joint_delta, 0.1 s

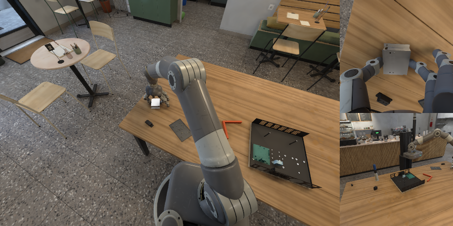R joints -33 55 7 74 -23 60 102, 596 406 29, 0 0 -100, 22 -98 0, 57, tips 0 -43 176, 30 95 176, 0 38 178, -30 95 176. Torso joints 704. Base. Head 12 56. Camera 10 172 801, 55 12 -83, 21 -98 0

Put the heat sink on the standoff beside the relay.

R500487499505499508496486t500514498m500480495r500500500 B500500500
